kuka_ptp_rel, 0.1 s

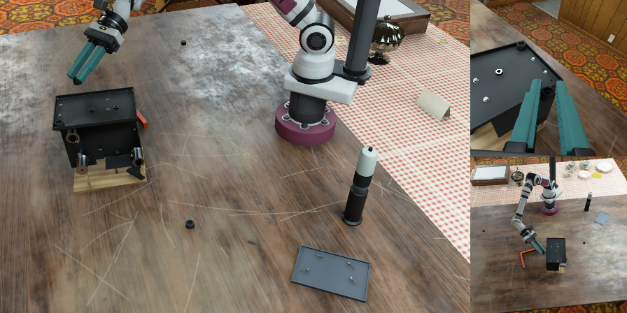R joints 75 44 84 59 70 36, 337 -471 232, 90 -7 -44, -4 -100 7, 17. Camera 1024 250 795, -68 -31 -66, -42 91 1

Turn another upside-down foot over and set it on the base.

PTP_REL {A1 -0.85, A2 2.15, A3 -2.77, A4 0.79, A5 1.32, A6 0.16}
GRIP(11.5)
